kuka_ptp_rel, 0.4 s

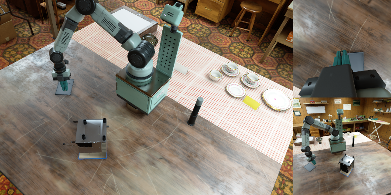R joints 79 53 32 108 -27 34 -74, 282 -366 98, 9 20 -98, 65 -75 -10, 6. Camera 862 542 1198, -58 -33 -75, -59 80 10

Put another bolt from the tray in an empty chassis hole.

PTP_REL {A1 -3.49, A2 -0.71, A3 3.75, A4 -2.45, A5 17.30, A6 9.07, A7 17.22}
GRIP(0.1)
